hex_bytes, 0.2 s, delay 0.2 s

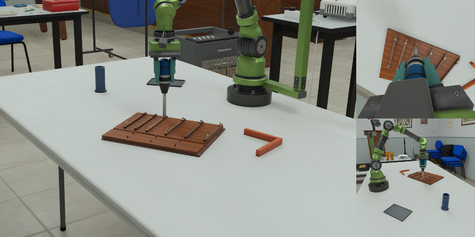R -37 442 1647, 1 100 -1, 99 -1 16, 38. Camera 598, 1 33 94, 100 -2 0

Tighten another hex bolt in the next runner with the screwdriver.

8027FF809800800800FFF
